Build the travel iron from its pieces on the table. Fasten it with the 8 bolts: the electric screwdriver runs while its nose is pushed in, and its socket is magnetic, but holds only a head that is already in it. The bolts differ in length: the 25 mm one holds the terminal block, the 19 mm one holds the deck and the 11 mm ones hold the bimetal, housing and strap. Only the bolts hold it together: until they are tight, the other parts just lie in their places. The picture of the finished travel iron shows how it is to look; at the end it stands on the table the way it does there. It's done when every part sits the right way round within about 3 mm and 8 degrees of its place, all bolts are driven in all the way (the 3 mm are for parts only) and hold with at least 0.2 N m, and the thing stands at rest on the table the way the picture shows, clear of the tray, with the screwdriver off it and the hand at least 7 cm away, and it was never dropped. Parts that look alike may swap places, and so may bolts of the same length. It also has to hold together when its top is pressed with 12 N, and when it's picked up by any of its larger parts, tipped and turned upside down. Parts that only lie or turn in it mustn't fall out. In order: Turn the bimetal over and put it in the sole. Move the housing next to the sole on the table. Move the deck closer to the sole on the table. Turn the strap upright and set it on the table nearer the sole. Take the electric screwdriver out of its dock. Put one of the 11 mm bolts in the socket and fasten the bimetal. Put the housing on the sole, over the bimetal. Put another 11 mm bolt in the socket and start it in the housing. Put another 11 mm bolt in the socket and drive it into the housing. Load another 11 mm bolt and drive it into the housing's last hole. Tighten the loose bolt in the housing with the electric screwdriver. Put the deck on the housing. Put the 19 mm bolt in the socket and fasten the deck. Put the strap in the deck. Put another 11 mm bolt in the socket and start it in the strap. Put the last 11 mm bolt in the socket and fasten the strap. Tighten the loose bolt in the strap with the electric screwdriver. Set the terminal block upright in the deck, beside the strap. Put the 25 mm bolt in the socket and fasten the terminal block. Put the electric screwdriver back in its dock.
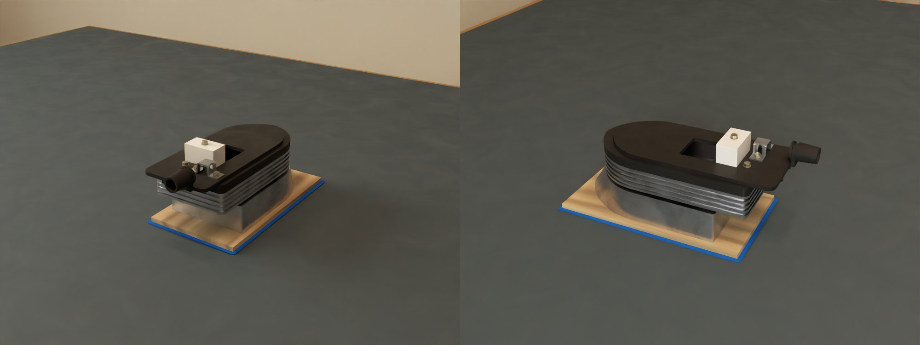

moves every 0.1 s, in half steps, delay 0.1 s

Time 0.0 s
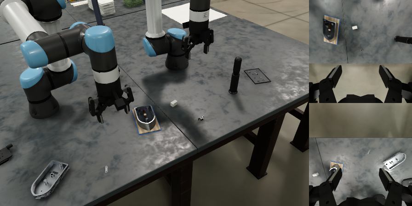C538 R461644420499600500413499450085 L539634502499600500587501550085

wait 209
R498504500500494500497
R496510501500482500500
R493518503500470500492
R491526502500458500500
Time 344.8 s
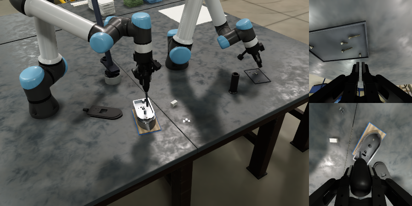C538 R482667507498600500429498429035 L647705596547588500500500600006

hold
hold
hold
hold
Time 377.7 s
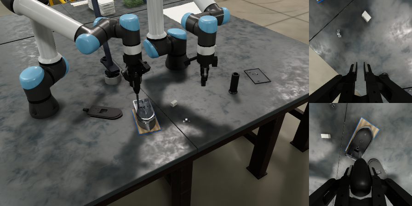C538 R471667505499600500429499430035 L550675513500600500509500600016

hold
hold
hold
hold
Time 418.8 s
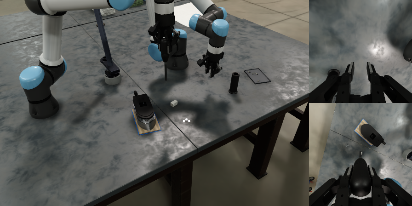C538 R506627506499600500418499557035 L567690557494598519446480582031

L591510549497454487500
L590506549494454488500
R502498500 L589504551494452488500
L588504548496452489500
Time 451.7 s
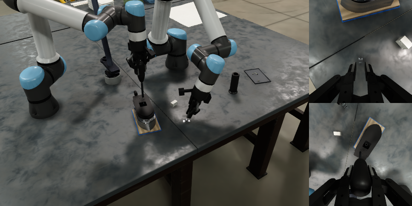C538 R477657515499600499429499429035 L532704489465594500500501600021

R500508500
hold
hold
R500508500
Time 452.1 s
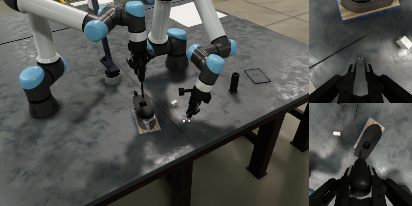C538 R477658515499600499429499429035 L532704489465594500500501600021

hold
hold
hold
R500508500
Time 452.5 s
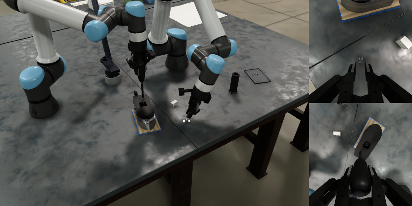C538 R477658515499600499429498429035 L532704489465594500500501600021

hold
hold
hold
hold
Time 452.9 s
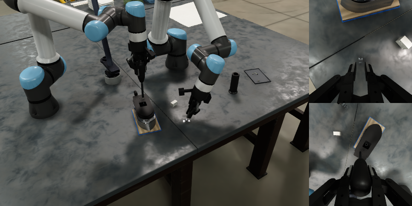C538 R477658515499600499429498429035 L532704489465594500500501600021

hold
hold
R500508500
hold
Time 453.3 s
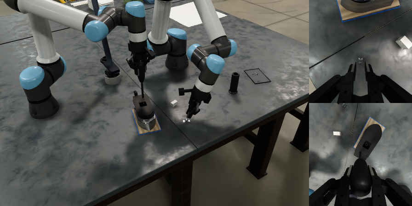C538 R477658515499600499429498429035 L532704489465594500500501600021

hold
hold
R498508500
hold
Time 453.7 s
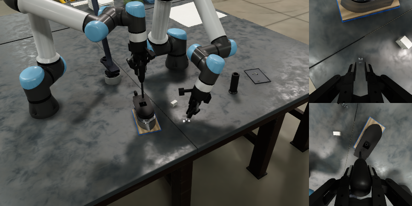C538 R477658515499600499429498429035 L532704489465594500500501600021

R500508500
hold
R500508500
hold
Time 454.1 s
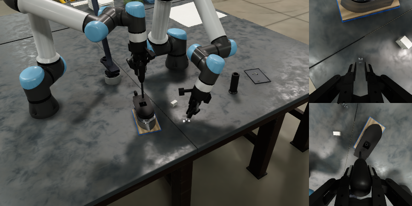C538 R477658515499600499429498429035 L532704489465594500500501600021

R500510500
hold
R500508500
hold
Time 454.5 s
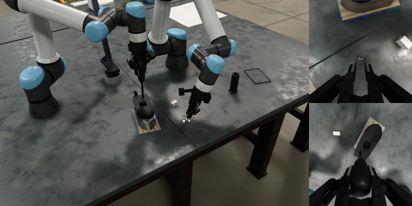C538 R477658515499600499429498429035 L532704489465594500500501600021

hold
hold
R498508500
hold
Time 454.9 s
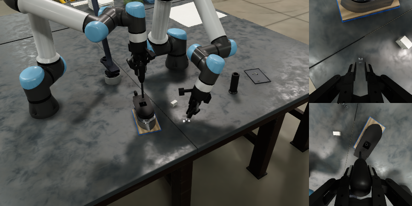C538 R477658515499600499429498429035 L532704489465594500500501600021

R500508500
hold
R500510500
hold
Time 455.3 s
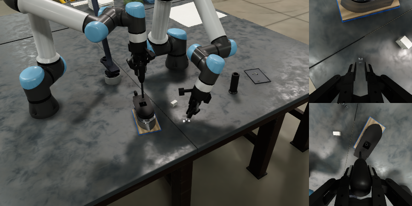C538 R477659515499600499429499429035 L532704489465594500500501600021

R500508500
hold
hold
hold
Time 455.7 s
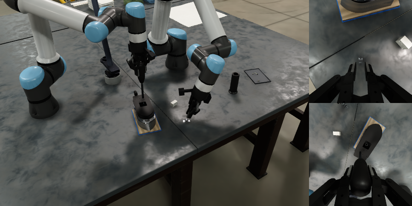C538 R477659515499600499429498429035 L532704489465594500500501600021

R500508500
hold
hold
R500508500
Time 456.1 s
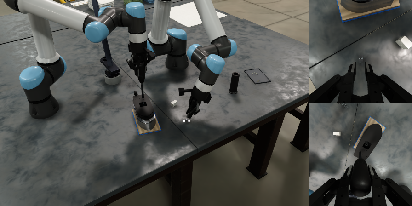C538 R477659515499600499429498429035 L532704489465594500500501600021

hold
R500510500
hold
R498508500
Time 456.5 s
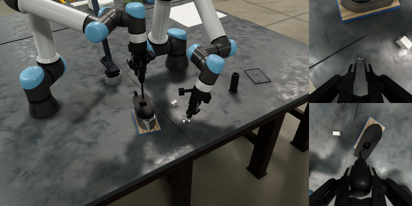C538 R477659515499600499429498429035 L532704489465594500500501600021

hold
R500508500
hold
R500508500
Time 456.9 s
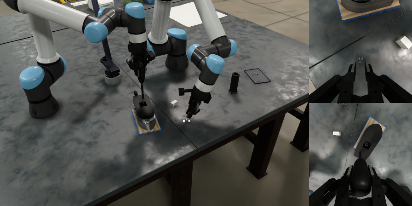C538 R477659515499600499429499429035 L532704489465594500500501600021

R500510500
hold
R500508500
hold
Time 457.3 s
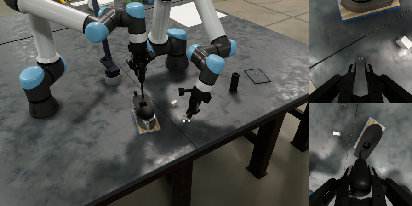C538 R477659515499600499429498429035 L532704489465594500500501600021

hold
hold
hold
hold
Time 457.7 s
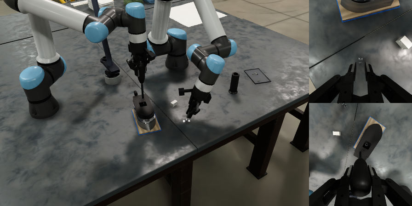C538 R477659515499600499429498429035 L532704489465594500500501600021

hold
hold
hold
hold
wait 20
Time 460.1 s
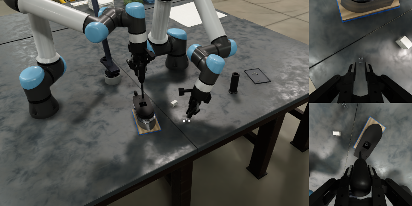C538 R477659515499600499429498429035 L532704489465594500500501600021

hold
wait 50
R500504500
R498492500
R498480502
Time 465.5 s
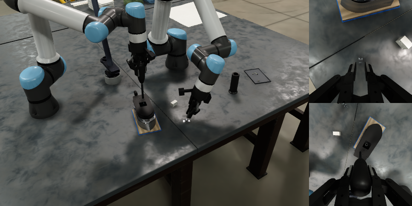C538 R477659515499600499429498429035 L532704489465594500500501600021

R498474502
R497460495
R493448484
R479452467
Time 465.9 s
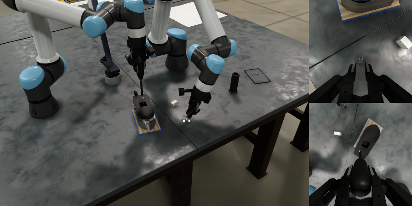C538 R476652514499600499429498429035 L532704489465594500500501600021

R462470442
R453484426
R450488419
R448488419
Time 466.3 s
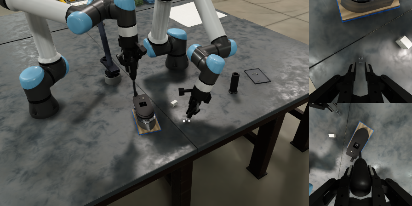C538 R468646501499600500429499429035 L532704490465594499500501600021

R443490418
R443488416
R447488418
R448490421
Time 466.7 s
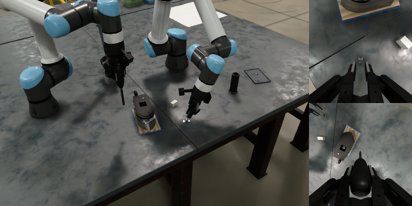C538 R454644481499600500429499429035 L532704489465594499500501600021

R447492425
R445490424
R448488423
R448488421 L498506502
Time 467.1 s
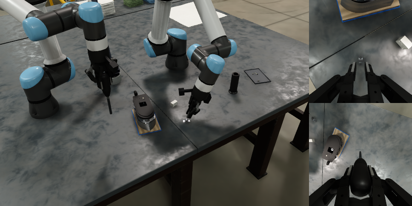C538 R444642466499600500429499429035 L532704489465594499500501600021

R448490419 L493518503
R455490428 L491524502
R461490438 L492522500
R470492452 L494518499
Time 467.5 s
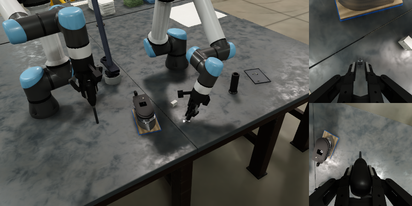C538 R433640450499600500429499429035 L531707490465594500500500600021

R478492462 L494518501500498500500
R488494479 L496514501
R496496491
hold
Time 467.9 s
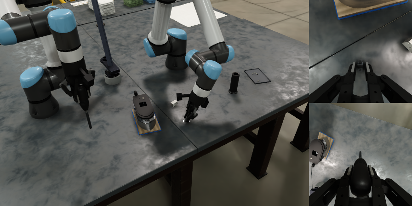C538 R429639443499600500429499429035 L530711490465594500499500600021

R500498500
L500500500500500500479
hold
hold
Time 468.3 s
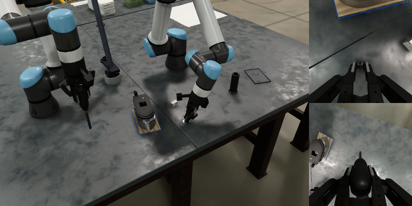C538 R429639443499600499429499429035 L530711490465594499499500600011

hold
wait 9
L500490500
L500472500
L490458506
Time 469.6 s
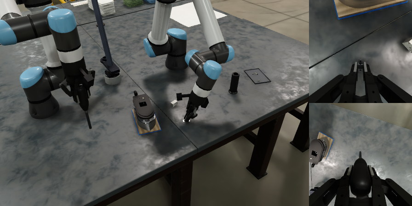C538 R429639443499600500429499429035 L530710490465594499499500600012

L470456514500496500500
L448458523500494500500
L429464533500492500500
L420466537500490500500
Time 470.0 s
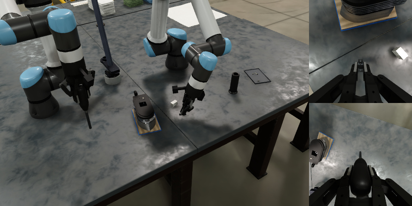C538 R429639443499600500429499429035 L521700494466594498496501600012

L418466535502490500500
L421464532502490500500
L417460533500490502500
L415460532500490502500
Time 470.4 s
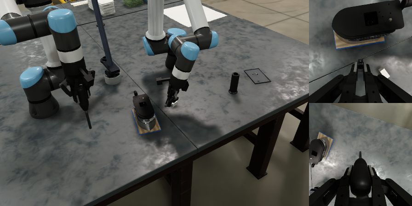C538 R429639443499600500429499429035 L506693500467594496489500599012

L415462532500490502500
L416464535502490502500
L416466535502490500500
L421472532500490500500
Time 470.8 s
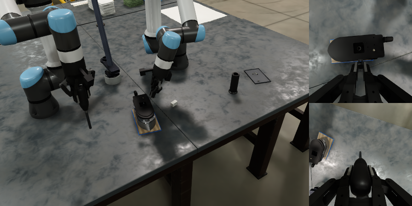C538 R429639443499600500429499429035 L487685508466594493481501598012

L431482526500492502500
L451504518500494502500
L471530512500496502500
L487542505
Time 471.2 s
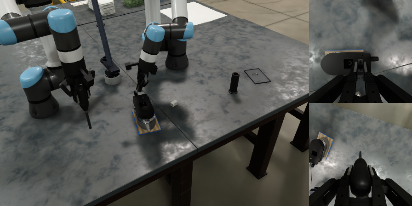C538 R429639443499600500429499429035 L472681514467594491475500597012

L493538503
L496524499
L500512500
hold
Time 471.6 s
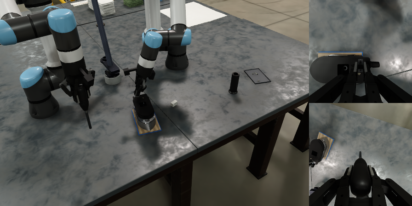C538 R429639443499600499429499429035 L470689514467594491474500597012

L500500500
hold
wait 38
L500504500
L500508500
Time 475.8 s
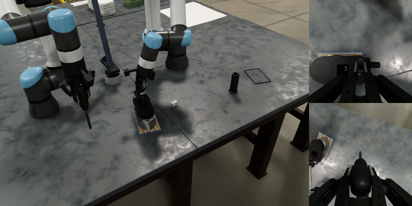C538 R429639443499600500429499429035 L470690514467594491474501597012

L500510500
L500510500
L500510500
L500508500
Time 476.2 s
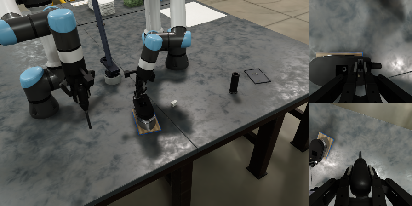C538 R429639443499600500429499429035 L470692514467594491474500597012

L502506500
L500506500
L500506502
L500504502
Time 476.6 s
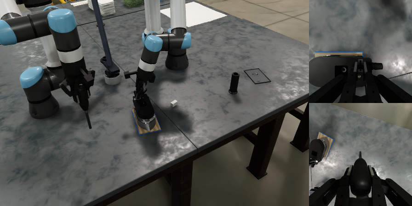C538 R429639443499600500429499429035 L470693514467594490474501597012

L500500500
hold
hold
hold
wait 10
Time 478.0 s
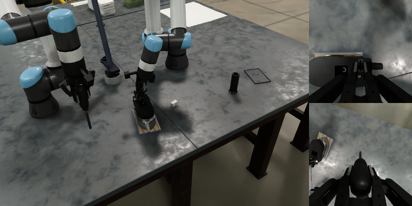C538 R429639443499600500429499429035 L470693514467594491474501597012

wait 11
L498500502500500500514
L498500502500500500508
L500500500
hold
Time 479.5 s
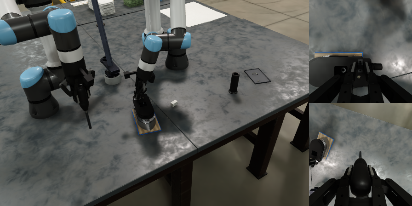C538 R429639443499600500429499429035 L470693514467594491474501597019

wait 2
L500498500
L504488501
L506478501
L506472501
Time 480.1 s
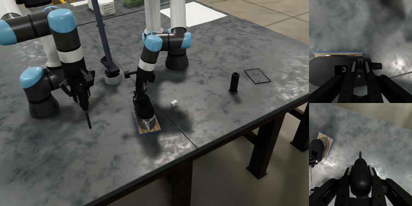C538 R429639443499600500429499429035 L470691515467594490474501597020

L506472501
L504472499
L504480501
hold
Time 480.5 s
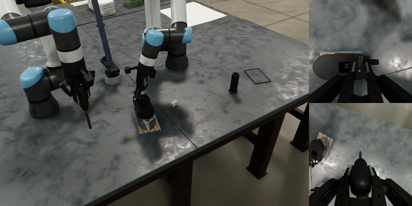C538 R429639443499600500429499429035 L471686515467594490474501597020

L502498500
L500500500
hold
hold
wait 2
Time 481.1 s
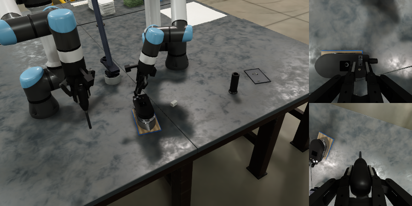C538 R429639443499600500429499429035 L472685515467594491474501597020

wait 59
R502498502500502500500 L500496500
R516496512500508500500 L500478500
R532494523500514500500 L503462503502498500500
R545492537500522500500 L528462512507494497500
R557492548500530500500 L554474524509492496500
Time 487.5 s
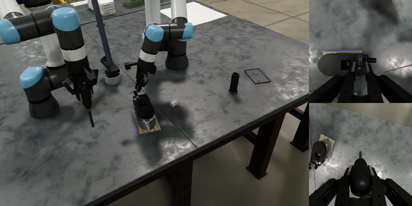C538 R432639445498600500425498434035 L472680515467594491474500596020

R567488556500536500500 L574490535511488496500
R573484557500538498500 L585506540515484495500
R577484560500538498500 L591512543516484493500
R577486560500538498500 L592514545516484491500
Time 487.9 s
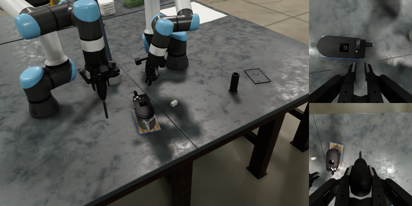C538 R446636457498600499411498455035 L487677522470595495465493593020

R577488560500538498500 L591510543516482491500
R578490563502540498500 L593510543516482491500
R576490564502540498500 L594510546516484491500
R574490564500538498500 L594510546516484491500
